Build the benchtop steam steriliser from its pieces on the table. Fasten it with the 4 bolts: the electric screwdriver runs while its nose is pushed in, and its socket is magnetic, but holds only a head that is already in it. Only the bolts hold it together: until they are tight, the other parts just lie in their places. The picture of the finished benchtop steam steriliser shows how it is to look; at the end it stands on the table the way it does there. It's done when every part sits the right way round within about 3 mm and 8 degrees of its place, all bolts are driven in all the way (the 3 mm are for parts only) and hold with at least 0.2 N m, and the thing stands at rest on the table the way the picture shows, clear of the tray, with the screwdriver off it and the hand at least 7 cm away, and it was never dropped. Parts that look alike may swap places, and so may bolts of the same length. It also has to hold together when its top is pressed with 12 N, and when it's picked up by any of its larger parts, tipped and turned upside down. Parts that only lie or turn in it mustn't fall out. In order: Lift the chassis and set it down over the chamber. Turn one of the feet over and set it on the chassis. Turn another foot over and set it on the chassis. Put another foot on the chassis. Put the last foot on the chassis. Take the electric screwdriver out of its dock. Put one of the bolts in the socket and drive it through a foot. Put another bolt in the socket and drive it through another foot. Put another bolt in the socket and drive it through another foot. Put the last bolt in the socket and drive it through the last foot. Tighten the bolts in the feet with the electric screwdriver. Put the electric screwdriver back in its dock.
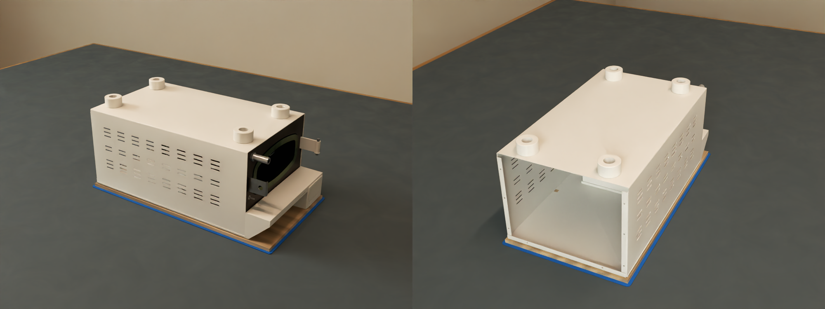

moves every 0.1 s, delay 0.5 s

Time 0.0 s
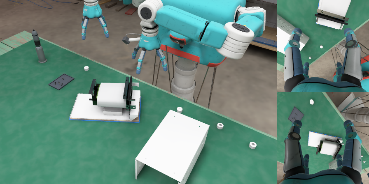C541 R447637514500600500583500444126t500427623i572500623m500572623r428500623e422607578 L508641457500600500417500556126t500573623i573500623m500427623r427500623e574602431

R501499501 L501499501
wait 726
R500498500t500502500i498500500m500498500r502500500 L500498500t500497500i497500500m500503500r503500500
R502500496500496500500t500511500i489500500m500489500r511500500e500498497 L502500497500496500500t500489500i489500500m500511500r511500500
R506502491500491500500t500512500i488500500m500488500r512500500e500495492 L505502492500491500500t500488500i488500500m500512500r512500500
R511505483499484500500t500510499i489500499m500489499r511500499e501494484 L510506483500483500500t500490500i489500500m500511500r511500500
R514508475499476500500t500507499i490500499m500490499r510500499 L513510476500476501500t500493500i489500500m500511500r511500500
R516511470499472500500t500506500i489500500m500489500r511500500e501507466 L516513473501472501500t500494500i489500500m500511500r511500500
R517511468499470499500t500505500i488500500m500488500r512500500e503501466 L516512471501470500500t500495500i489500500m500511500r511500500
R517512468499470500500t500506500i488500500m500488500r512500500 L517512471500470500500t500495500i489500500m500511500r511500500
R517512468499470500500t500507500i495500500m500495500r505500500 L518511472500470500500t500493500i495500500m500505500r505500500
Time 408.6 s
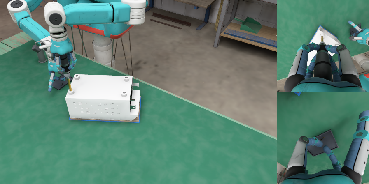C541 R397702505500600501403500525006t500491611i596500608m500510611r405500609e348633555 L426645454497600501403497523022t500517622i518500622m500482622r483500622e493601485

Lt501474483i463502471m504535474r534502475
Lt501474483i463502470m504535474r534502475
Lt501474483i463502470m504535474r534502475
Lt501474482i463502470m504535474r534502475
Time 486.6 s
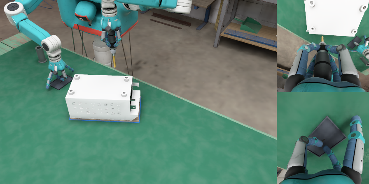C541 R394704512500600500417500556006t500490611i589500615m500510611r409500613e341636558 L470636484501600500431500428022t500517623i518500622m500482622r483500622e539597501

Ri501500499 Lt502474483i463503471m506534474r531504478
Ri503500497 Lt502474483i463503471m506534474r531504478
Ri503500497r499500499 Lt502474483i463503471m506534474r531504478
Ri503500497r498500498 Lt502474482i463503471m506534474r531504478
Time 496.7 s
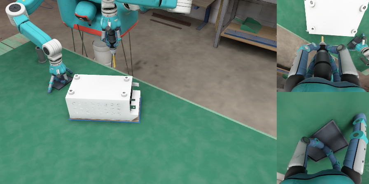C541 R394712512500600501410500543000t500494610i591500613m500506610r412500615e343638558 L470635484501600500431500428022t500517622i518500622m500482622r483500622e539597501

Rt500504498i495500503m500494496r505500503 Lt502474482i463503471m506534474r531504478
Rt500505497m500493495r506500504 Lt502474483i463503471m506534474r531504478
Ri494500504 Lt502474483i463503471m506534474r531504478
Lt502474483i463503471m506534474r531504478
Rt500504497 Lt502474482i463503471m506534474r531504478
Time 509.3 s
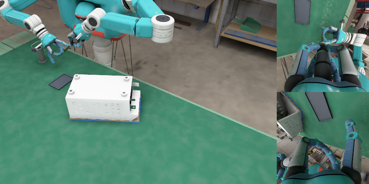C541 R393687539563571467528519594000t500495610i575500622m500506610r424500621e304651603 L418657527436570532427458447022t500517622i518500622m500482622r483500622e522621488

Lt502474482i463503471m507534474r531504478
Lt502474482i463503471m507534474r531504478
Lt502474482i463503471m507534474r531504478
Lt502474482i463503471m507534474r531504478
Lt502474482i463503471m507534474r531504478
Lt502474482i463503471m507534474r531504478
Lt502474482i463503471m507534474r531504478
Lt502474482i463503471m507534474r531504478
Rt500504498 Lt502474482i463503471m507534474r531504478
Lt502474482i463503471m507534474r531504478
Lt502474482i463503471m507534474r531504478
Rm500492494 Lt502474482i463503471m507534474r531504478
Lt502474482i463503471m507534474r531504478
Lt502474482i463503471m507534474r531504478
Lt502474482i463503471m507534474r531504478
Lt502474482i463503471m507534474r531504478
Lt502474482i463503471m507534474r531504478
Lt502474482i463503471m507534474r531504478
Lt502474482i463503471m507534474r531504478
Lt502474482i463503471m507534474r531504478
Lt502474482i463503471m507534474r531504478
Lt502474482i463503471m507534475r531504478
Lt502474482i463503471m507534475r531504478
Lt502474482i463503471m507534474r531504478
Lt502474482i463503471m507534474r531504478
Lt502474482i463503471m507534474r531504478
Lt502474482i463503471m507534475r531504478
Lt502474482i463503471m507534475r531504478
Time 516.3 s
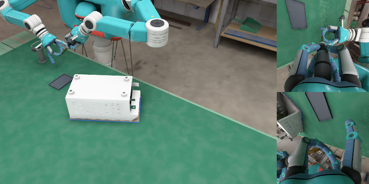C541 R393687539563571467528519594000t500495610i575500622m500506610r424500621e304651603 L414661528436570533423448462022t500517622i518500622m500482622r483500622e516625487

Lt502474482i463503471m507534475r531504478
Lt502474482i463503471m507534475r531504478
Lt502474482i463503471m507534475r531504478
Lt502474482i463503471m507534475r531504478
Lt502474482i463503471m507534475r531504478
Lt502474482i463503471m507534475r531504478
Lt502474482i463503471m507534475r531504478
Lt502474482i463503471m507534475r531504478
Lt502474482i463503471m507534475r531504478
Lt502474482i463503471m507534475r531504478
Lt502474482i463503471m507534475r531504478
Lt502474482i463503471m507534475r531504478
Lt502474482i463503471m507534475r531504478
Lt502474482i463503471m507534475r531504478
Lt502474482i463503471m507534475r531504478
Lt502474482i463503471m507534475r531504478
Lt502474482i463503471m507534475r531504478
Lt502474482i463503471m507534475r531504478
Lt502474482i463503471m507534475r531504478
Lt502474482i463503471m507534475r531504478
Lt502474482i463503471m507534475r531504478
Lt502474482i463503471m507534475r531504478
Lt502474482i463503471m507534475r531504478
Lt502474482i463503471m507534475r531504478
Lt502474482i463503471m507534475r531504478
Lt502474482i463503471m507534475r531504478
Lt502474482i463503471m507534475r531504478
Lt502474482i463503471m507534475r531504478
Lt502474482i463503471m507534475r531504478
Lt502474482i463503471m507534475r531504478
Lt502474482i463503471m507534475r531504478
Lt502474482i463503471m507534475r531504478
Lt502474482i463503471m507534475r531504478
Lt502474482i463503471m507534475r531504478
Lt502474482i463503471m507534475r531504478
Lt502474482i463503471m507534475r531504478
Lt502474482i463503471m507534475r531504478
Lt502474482i463503471m507534475r531504478
Lt502474482i463503471m507534475r531504478
Lt502474482i463503471m507534475r531504478
Rm500492493 Lt502474482i463503471m507534475r531504478
Lt502474482i463503471m507534475r531504478
Lt502474482i463503471m507534475r531504478
Lt502474482i463503471m507534475r531504478
Lt502474482i463503471m507534475r531504478
Lt502474482i463503471m507534475r531504478
Lt502474482i463503471m507534475r531504478
Lt502474482i463503471m507534475r531504478
Lt502474482i463503471m507534475r531504478
Lt502474482i463503471m507534475r531504478
L500499501t502474482i463503471m507534475r531504478
L499499501t502474482i463503471m507534475r531504478
L499499501t502474482i463503471m507534475r531504478
L499499501t502474482i463503471m507534475r531504478
L499499501t502474482i463503471m507534475r531504478
L499499501500499500500t502474482i463503471m507534475r531504478
L500499501502497499500t502474482i463503471m507534475r531504478
R501497501 L500499502505495498500t502474482i463503471m507534475r531504478
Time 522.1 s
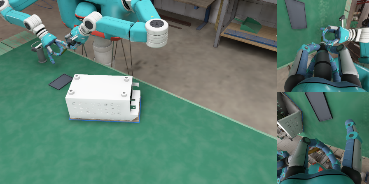C541 R393687539563571467528519594000t500495610i575500622m500506610r424500621e304651603 L414662529436570533423448462022t500517622i518500622m500482622r483500622e516625487

L500499501505494498500t502474483i463503472m507534475r531504479
L500499501503496498500t502474483i463503472m507534475r531504479
L500498501499501500500t502474483i463503471m507534475r531504478
L500498501495506503500t502474483i463503471m507534475r531504478
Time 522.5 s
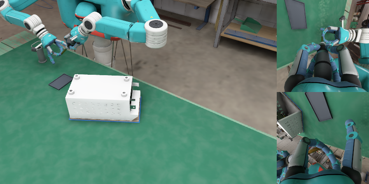C541 R393687539563571467528519594000t500495610i575500622m500506610r424500621e304651603 L413662529436570533424450458022t500517622i518500622m500482622r483500622e515626487

L500498501493509504500t502474483i463503471m507534475r531504478
L500498501492509504500t502474483i463503472m507534475r531504479
L499498501493508504500t502474483i463503472m507534475r531504479
L500499501494507503500t502474483i463503471m507534475r531504478
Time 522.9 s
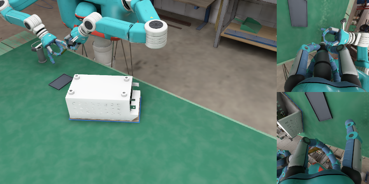C541 R393687539563571467528519594000t500495610i575500622m500506610r424500621e304651603 L413662529436570533424452456022t500517622i518500622m500482622r483500622e515626487

L500499501496504502500t502474482i463503471m507534475r531504478
Rt500503497 L500498501t502474483i463503471m507534475r531504478
Lt502474483i463503471m507534475r531504478
Lt502474483i463503471m507534475r531504478
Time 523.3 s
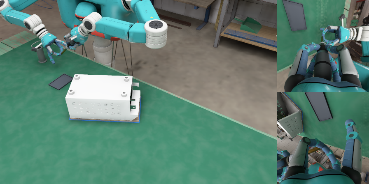C541 R393687539563571467528519594000t500495610i575500622m500506610r424500621e304651603 L413662529436569533423443471022t500517622i518500622m500482622r483500622e515626487

Lt502474483i463503472m507534475r531504479
R500498500500501500500t500503498m500493494 Lt502474483i463503472m507534475r531504479
R500498500501502499500t500502499m500495496 Lt502474483i463503471m507534475r531504478
R501498501502503499500t500501500i503500499m500496497r498500499 Lt502474483i463503471m507534475r531504478
R501498501503504498500i505500497m500497497r495500498 Lt502474483i463503471m507534475r531504478
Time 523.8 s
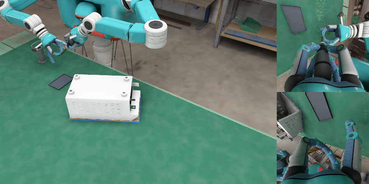C541 R393686539563571467528519594000t500494610i575500622m500506610r424500621e304651603 L413663529436570533423442474022t500517622i518500622m500482622r483500622e515626487

R501498501503503498500t500500501i507500496m500498498r493500496 Lt502474482i463503471m507534475r531504478
R500498501502502499500i508500495r492500496 Lt502474482i463503471m507534475r531504478
R500499501502501500500t500501500i508500495m500500501r492500496 Lt502474482i463503471m507534475r531504478
R500500501501501500500t500501499i507500496r492500495 Lt502474483i463503471m507534475r531504478
R499501502i506500497r493500495 Lt502474483i463503472m507534475r531504478
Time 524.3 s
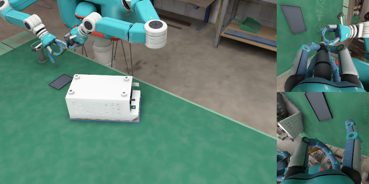C541 R393686539563570466532516593000t500494611i578500621m500506610r423500621e304652603 L413663529436570533423442474022t500517622i518500622m500482622r483500622e515626487

R497502502i504500497r493500495 Lt502474483i463503472m507534475r531504478
R496503503i503500498 Lt502474482i463503471m507534475r531504478
R495505504i502500498r494500495 Lt502474482i463503471m507534475r531504478
R493507505 Lt502474482i463503471m507534475r531504478
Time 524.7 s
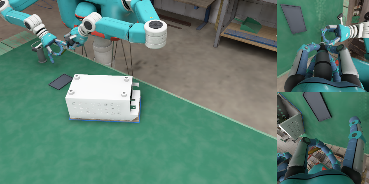C541 R393687539563571467534513593000t500495611i585500616m500505610r415500617e304652603 L413663529436570533423442474022t500517622i518500622m500482622r483500622e515626487

R492508505i501500499r497500497 Lt502474482i463503471m507534475r531504478
R492507505r496500497 Lt502474483i463503471m507534475r531504478
R496504503 Lt502474483i463503471m507534475r531504478
Lt502474482i463503471m507534475r531504478
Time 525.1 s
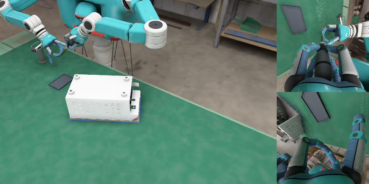C541 R391689540562571467534513593000t500495611i591500613m500505610r409500613e304653606 L413663529436570533423442474022t500517622i518500622m500482622r483500622e515626487

Lt502474482i463503471m507534475r531504478
Ri501500500 Lt502474482i463503471m507534475r531504478
Lt502474483i463503471m507534475r531504478
Lt502474483i463503471m507534475r531504478
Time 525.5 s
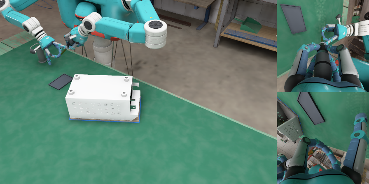C541 R388692542563571467534513593000t500495611i592500612m500505610r409500613e303653610 L413663529436570533423442474022t500517622i518500622m500482622r483500622e515626487

Ri501500499 Lt502474482i463503471m507534475r531504478
Lt502474482i463503471m507534475r531504478
R500498501 Lt502474482i463503471m507534475r531504478
Ri502500498 Lt502474483i463503471m507534475r531504478
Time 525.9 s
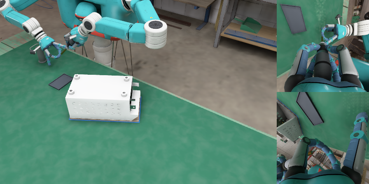C541 R388692542562571467534513593000t500495611i594500611m500505610r406500611e303653610 L413663529436570533423442474022t500517622i518500622m500482622r483500622e515626487

Lt502474483i463503471m507534475r531504478
Lt502474482i463503471m507534475r531504478
Lt502474482i463503471m507534475r531504478
Lt502474482i463503471m507534475r531504478
Lt502474483i463503471m507534475r531504478
Lt502474483i463503471m507534475r531504478
Lt502474482i463503471m507534475r531504478
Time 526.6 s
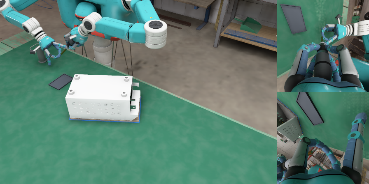C541 R388692542562571467534513593000t500495611i591500613m500505610r406500611e303653610 L413663529436570533423442474022t500517622i518500622m500482622r483500622e515626487

Lt502474482i463503471m507534475r531504478
Lt502474482i463503471m507534475r531504478
Lt502474483i463503471m507534475r531504478
Lt502474483i463503471m507534475r531504478
Lt502474482i463503471m507534475r531504478
Lt502474482i463503471m507534475r531504478
Lt502474482i463503471m507534475r531504478
Lt502474483i463503471m507534475r531504478
Lt502474483i463503471m507534475r531504478
Lt502474482i463503471m507534475r531504478
Lt502474482i463503471m507534475r531504478
Lt502474482i463503471m507534475r531504478
Lt502474483i463503471m507534475r531504478
Lt502474483i463503471m507534475r531504478
Lt502474482i463503471m507534475r531504478
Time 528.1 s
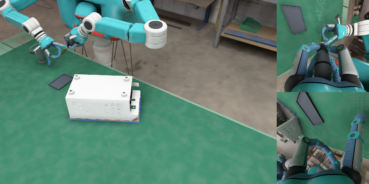C541 R388692542562571467534513593000t500495611i591500613m500505610r406500611e303653610 L413663529436570533423442474022t500517622i518500622m500482622r483500622e515626487

Lt502474482i463503471m507534475r531504478
Lt502474482i463503471m507534475r531504478
Lt502474483i463503471m507534475r531504478
Lt502474483i463503471m507534475r531504478
Lt502474482i463503471m507534475r531504478
Lt502474482i463503471m507534475r531504478
Lt502474482i463503471m507534475r531504478
Lt502474483i463503471m507534475r531504478
Lt502474483i463503471m507534475r531504478
Lt502474482i463503471m507534475r531504478
Lt502474482i463503471m507534475r531504478
Lt502474482i463503471m507534475r531504478
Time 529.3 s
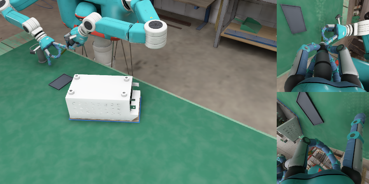C541 R388692542562571467534513593000t500495611i591500613m500505610r406500611e303653610 L413663529436570533423442474022t500517622i518500622m500482622r483500622e515626487

Lt502474483i463503471m507534475r531504478
Lt502474483i463503471m507534475r531504478
Lt502474482i463503471m507534475r531504478
Lt502474482i463503471m507534475r531504478
Lt502474482i463503471m507534475r531504478
Lt502474483i463503471m507534475r531504478
Lt502474483i463503471m507534475r531504478
Lt502474482i463503471m507534475r531504478
Lt502474482i463503471m507534475r531504478
Lt502474482i463503471m507534475r531504478
Lt502474483i463503471m507534475r531504478
Lt502474483i463503471m507534475r531504478
Lt502474482i463503471m507534475r531504478
Lt502474482i463503471m507534475r531504478
R500497501 L502496500t502474482i463503471m507534475r531504478
R497494502 L505493498t502474483i463503471m507534475r531504478
R494490504 L510488496t502474483i463503471m507534475r531504478
R489486507 L516481493t502474482i463503471m507534475r530504478
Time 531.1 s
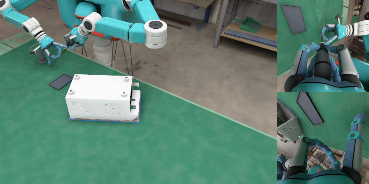C541 R388692542562571467534513593000t500495611i591500613m500505610r406500611e303653610 L413663529436570533423442474022t500517622i518500622m500482622r483500622e515626487

R487482508500499502500 L521475490t502474482i463503471m507534475r530504478
R490480506501497508500 L524473488501499499500t502474482i463503471m507534475r530504478
R496481503503494514500 L525475485503496497500t502474483i463503471m507534475r530504479
R504482499504491520500 L525480479505491492500t502474483i463503471m507534475r530504479e524477514
R509484496506489525500 L525484474508486487500t502474483i463503471m507534475r530504479
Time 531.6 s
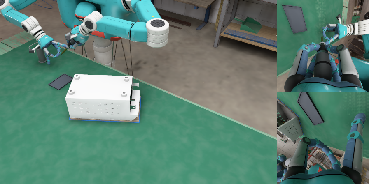C541 R386690543563571467534513593000t500495611i591500613m500505610r406500611e301650612 L416660527436570533423442474022t500517622i518500622m500482622r483500622e520623488

R510484494507488527500 L526487471510482484500t502474482i463503471m507534475r530504478
R510485495508487527500 L526490469510480483500t502474482i463503471m507534475r530504478
R510484495509487525500 L526490467509478483500t502474482i463503471m507534475r530504478
R510486496509488522500 L526490468509477483500t502474483i463503471m507534475r530504479
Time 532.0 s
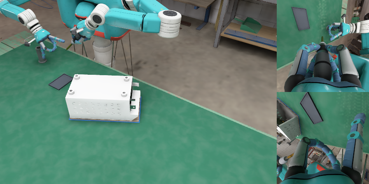C541 R382683545553580473526515595000t500495611i591500613m500505610r406500611e300640604 L426650521437571532422445469022t500517622i518500622m500482622r483500622e532613494

R508489498507491517500 L526490468508476484500t502474483i463503471m507534475r530504479
R505493499505494510500 L526491468507476484500t502474483i463503471m507534475r530504479
R502496500502497504500 L526491469506475484500t502474483i463503471m507534475r530504479
L526491469505475485500t502474483i463503471m507534475r530504479
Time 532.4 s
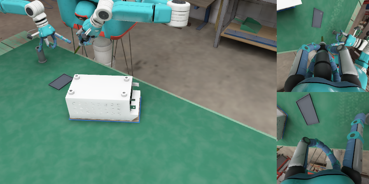C541 R386676542517598492500508600000t500495611i591500613m500505610r406500611e312628578 L439645505449582526426474438022t500517622i518500622m500482622r483500622e538606498

L526491469504474486500t502474483i463503471m507534475r530504479
L526492469503474486500t502474483i463503471m507534475r530504479
L527493468502474486500t502474483i463503471m507534475r530504479
L527493467501473487500t502474483i463503471m507534475r530504479
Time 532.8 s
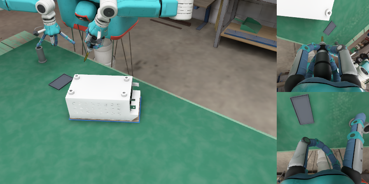C541 R388673542500600500489500599000t500495611i591500613m500505610r406500611e321622568 L451642491462590519451498413022t500517622i518500622m500482622r483500622e540601501

L526494468500473488500t502474483i463503471m507534475r530504479
L526494469499473488500t502474483i463503471m507534475r530504479
L526494468498472488500t502474483i463503471m507534475r530504479
L525494469497473489500t502474483i463503471m507534475r530504479
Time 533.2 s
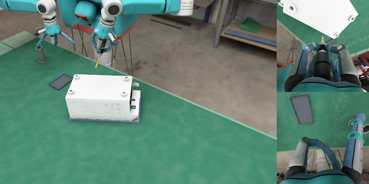C541 R388673542500600500489500599000t500495611i591500613m500505610r406500611e321622568 L462640477476596512489509401022t500517622i518500622m500482622r483500622e540599501

L523496473497476491500t502474483i463503471m507534475r530504479
L518499478497480493500t502474482i462503470m507534475r530504479
L511502487498488496500t502474482i462503470m507534475r530504479
L506502494499495498500t502474483i463503471m507534475r530504479
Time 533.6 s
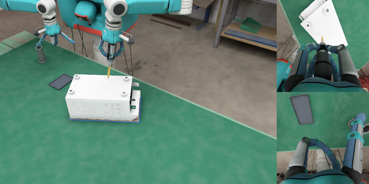C541 R388673542501600500489500599000t500495611i591500613m500505610r406500611e321622568 L473638464488599505527508404022t500517622i518500622m500482622r483500622e538598500

L503500499499498499500t502474483i463503472m507534475r530504479
Lt502474482i463503471m507534475r530504479
Lt502474482i463503471m507534475r530504479
Lt502474482i463503471m507534475r530504479
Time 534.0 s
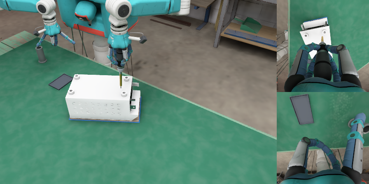C541 R388673542501600500489500599000t500495611i591500613m500505610r406500611e321622568 L482638452500600499558499418022t500517622i518500622m500482622r483500622e536598499

Lt502474483i463503471m507534475r530504479
Lt502474483i463503471m507534475r530504479
Lt502474482i463503471m507534475r530504479
Lt502474482i463503471m507534475r530504479
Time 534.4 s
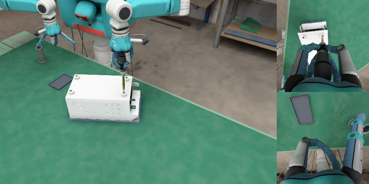C541 R388673542501600500489500599000t500495611i591500613m500505610r406500611e321622568 L483640451501600498560498420022t500517622i518500622m500482622r483500622e536598499

Lt502474482i463503471m507534475r530504479
Lt502474483i463503471m507534475r530504479
Lt502474483i463503471m507534475r530504479
Lt502474482i463503471m507534475r530504479
Lt502474482i463503471m507534475r530504479
Lt502474482i463503471m507534475r530504479
Lt502474482i463503471m507534475r530504479
Lt502474483i463503471m507534475r530504479
Lt502474483i463503471m507534475r530504479
Lt502474482i463503471m507534475r530504479
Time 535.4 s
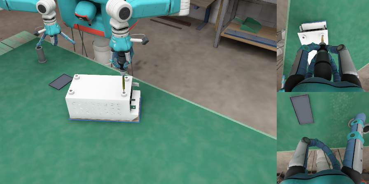C541 R388673542501600500489500599000t500495611i591500613m500505610r406500611e321622568 L483640451501600498560498420022t500517622i518500622m500482622r483500622e536598499

Lt502474482i463503471m507534475r530504479
Lt502474482i463503471m507534475r530504479
L500499501t502474482i463503471m507534475r530504479
L500501501t502474482i463503471m507534475r530504479
L501502500t502474483i463503471m507534475r530504479
L501503500t502474483i463503471m507534475r530504479
L501503501t502474482i463503471m507534475r530504479
L501503501t502474482i463503471m507534475r530504479
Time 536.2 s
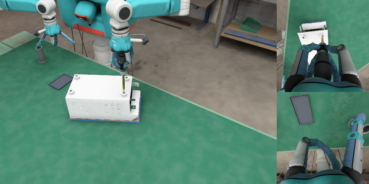C541 R388673542501600500489500599000t500495611i591500613m500505610r406500611e321622568 L483640451501600498560498420022t500517622i518500622m500482622r483500622e536598499

L501501501t502474482i463503471m507534475r530504479
L500500501t502474482i463503471m507534475r530504479
L500499501t502474482i463503471m507534475r530504479
L500499501t502474483i463503471m507534475r530504479
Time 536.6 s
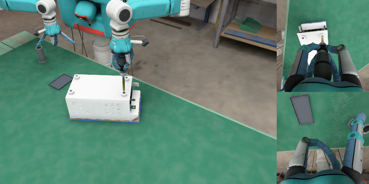C541 R388673542501600500489500599000t500495611i591500613m500505610r406500611e321622568 L483642451501600498560498420022t500517622i518500622m500482622r483500622e537599499

L501500501t502474482i463503471m507534475r530504479
L501500502t502474482i463503471m507534475r530504479
L501500502t502474482i463503471m507534475r530504479
L501500502t502474482i463503471m507534475r530504479
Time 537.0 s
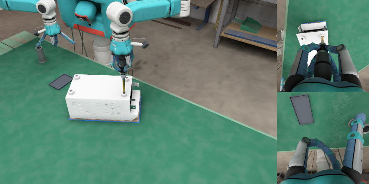C541 R388673542501600500489500599000t500495611i591500613m500505610r406500611e321622568 L483643451501600498560498420022t500517622i518500622m500482622r483500622e537600499

L501500501t502474483i463503471m507534475r530504479
Lt502474483i463503471m507534475r530504479
L500499501t502474482i463503471m507534475r530504479
Lt502474482i463503471m507534475r530504479
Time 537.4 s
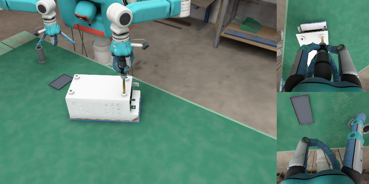C541 R388673542501600500489500599000t500495611i591500613m500505610r406500611e321622568 L483644451501600498560498420022t500517622i518500622m500482622r483500622e537600499

Lt502474482i463503471m507534475r530504479
Lt502474483i463503471m507534475r530504479
Lt502474483i463503471m507534475r530504479
Lt502474483i463503471m507534475r530504479
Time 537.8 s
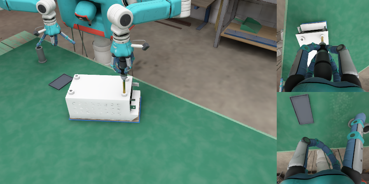C541 R388673542501600500489500599000t500495611i591500613m500505610r406500611e321622568 L483645451501600498560498420022t500517622i518500622m500482622r483500622e537600499

Lt502474483i463503471m507534475r530504479
Lt502474483i463503471m507534475r530504479
Lt502474483i463503471m507534475r530504479
Lt502474483i463503471m507534475r530504479
